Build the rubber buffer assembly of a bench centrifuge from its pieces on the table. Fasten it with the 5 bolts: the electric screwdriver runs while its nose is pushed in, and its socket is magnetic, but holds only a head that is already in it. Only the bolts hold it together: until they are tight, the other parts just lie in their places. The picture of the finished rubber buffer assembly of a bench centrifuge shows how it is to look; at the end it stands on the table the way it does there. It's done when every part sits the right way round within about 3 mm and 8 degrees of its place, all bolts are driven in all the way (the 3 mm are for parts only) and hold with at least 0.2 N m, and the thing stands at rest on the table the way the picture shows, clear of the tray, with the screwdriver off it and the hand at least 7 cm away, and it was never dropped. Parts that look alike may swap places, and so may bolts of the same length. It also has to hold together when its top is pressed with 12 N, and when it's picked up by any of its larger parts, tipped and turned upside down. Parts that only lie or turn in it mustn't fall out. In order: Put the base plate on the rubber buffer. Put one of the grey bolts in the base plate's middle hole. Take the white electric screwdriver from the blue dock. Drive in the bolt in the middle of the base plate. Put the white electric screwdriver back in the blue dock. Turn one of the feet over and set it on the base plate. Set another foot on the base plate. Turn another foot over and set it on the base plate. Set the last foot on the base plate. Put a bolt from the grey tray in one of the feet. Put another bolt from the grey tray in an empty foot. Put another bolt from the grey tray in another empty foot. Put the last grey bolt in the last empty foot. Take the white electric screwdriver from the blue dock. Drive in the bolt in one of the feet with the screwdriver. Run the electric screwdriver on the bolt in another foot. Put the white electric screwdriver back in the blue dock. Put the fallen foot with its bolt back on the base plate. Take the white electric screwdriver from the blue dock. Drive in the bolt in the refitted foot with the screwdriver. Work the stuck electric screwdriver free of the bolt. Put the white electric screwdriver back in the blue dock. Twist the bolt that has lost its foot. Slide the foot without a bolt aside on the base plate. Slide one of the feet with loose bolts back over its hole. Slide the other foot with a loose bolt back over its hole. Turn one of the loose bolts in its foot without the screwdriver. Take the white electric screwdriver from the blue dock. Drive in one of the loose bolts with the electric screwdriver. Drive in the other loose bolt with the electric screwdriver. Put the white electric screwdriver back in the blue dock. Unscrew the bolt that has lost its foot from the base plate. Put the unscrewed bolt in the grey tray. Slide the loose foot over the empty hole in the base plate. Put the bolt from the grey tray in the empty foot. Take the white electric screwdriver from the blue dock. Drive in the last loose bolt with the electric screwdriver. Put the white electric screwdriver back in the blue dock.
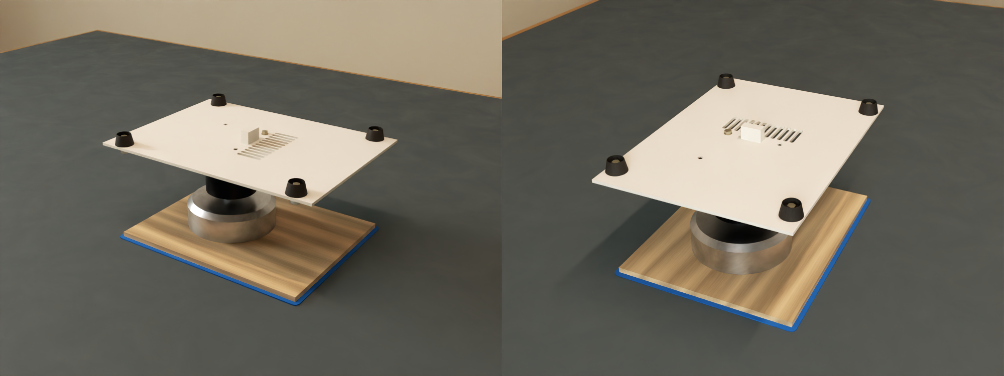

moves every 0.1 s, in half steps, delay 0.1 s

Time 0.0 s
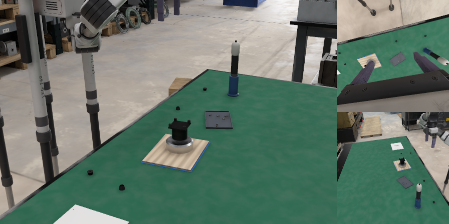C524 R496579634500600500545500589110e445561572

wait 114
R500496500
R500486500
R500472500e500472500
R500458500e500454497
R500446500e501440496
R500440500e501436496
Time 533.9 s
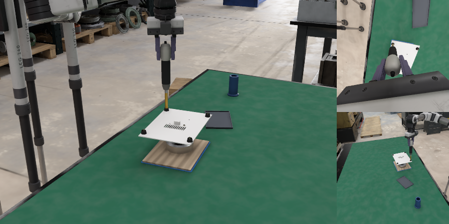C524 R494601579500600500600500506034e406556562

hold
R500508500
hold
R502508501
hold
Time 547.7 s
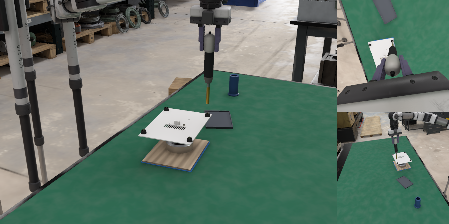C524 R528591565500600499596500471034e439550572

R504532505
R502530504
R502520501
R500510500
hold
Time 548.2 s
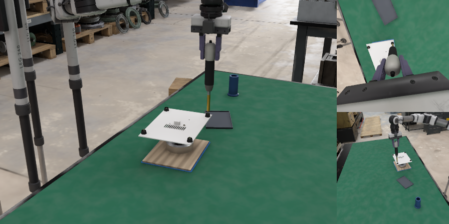C524 R528598565499600499596500471034e439553571

hold
hold
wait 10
R497498500
R496500502
hold
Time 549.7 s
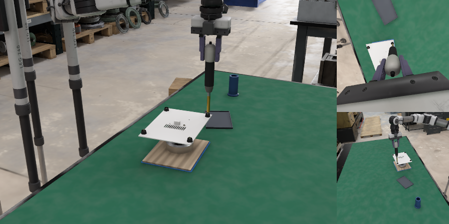C524 R528598566499600499596500471034e438553571

R499502502
hold
R500502500
R500500500
R500502500
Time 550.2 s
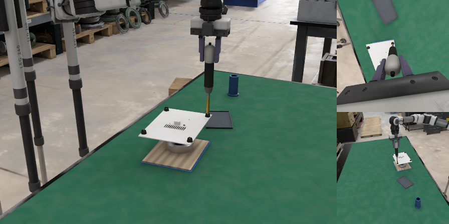C524 R528599566499600499596500471034e438554571

R499500502
R499502504
R498502506
R500502507
hold
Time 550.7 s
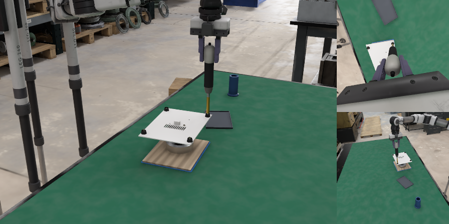C524 R528599566500600498596499471034e438554570

R501502506
R499502504
R499502504504500501500
R499504502
R499508502
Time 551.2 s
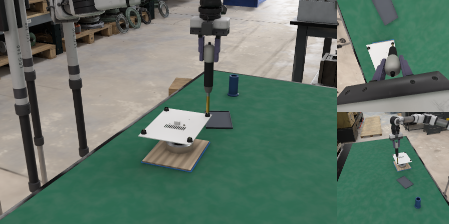C524 R528599567500600499596500471034e438554571

R498510499
R498512499
R500512497
hold
R500510497
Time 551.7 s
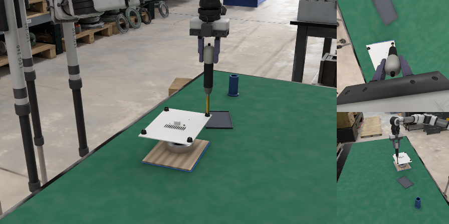C524 R527600567500600500596500471034e438554570

hold
hold
R502508497
R504510495
R502510494
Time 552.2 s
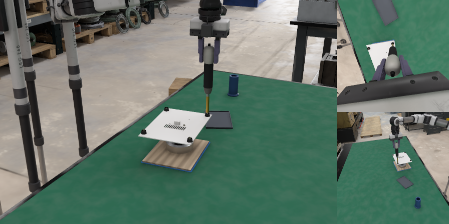C524 R528600566499600500596501471034e438554571

R502510497
R502512497
R503512500
R502510501
hold
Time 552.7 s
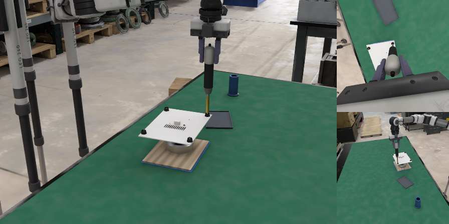C524 R528600566499600500596501471034e439554571

R499510502
R498510499
R498510496
R499510494
hold
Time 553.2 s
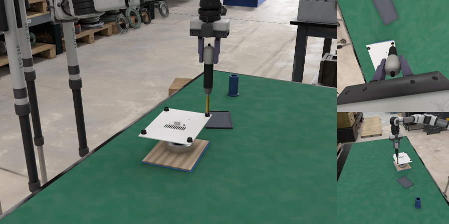C524 R527600566500600500596500471034e438554570

R502510497
hold
R504510498
R504512498
R503512500
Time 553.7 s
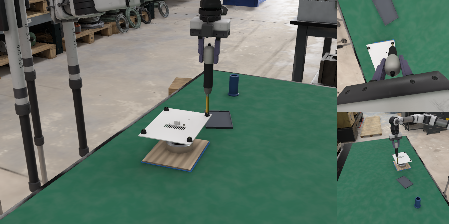C524 R528600566499600500596501471034e439554571

hold
R500512500
R500514497
hold
R501514498
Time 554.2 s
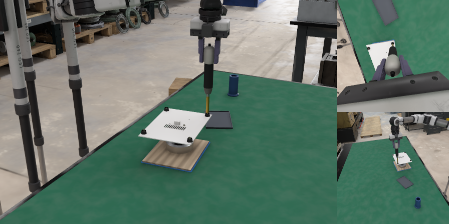C524 R528600566500600500596500471034e438554571

R503500500
hold
hold
R500506500
hold
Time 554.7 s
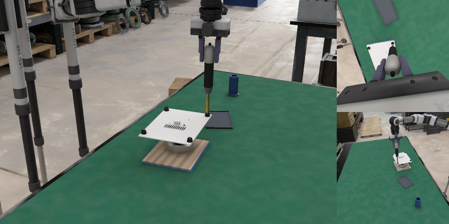C524 R528599566499600500596501471034e438554571

hold
hold
hold
hold
hold
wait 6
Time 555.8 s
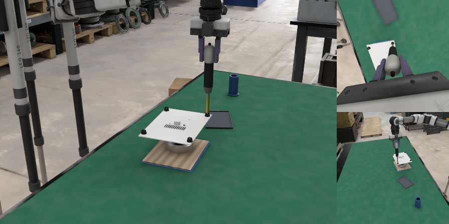C524 R528599566499600500596501471034e438554571

R498504499
R500502500
hold
R504502501
R506504499
R507504500
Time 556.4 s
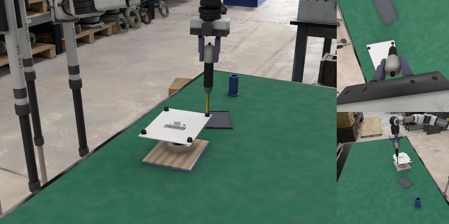C524 R528599567499600500596501471034e439554571

R507504500
R507504500
hold
R507504500
hold
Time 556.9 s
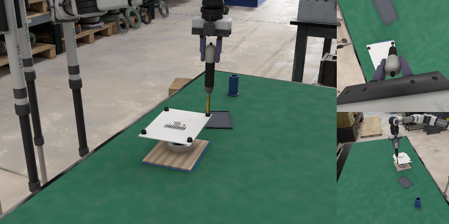C524 R529599567498600500596502471034e440554572

R506506499
R501508498
R500510500
R500512500
R500512497
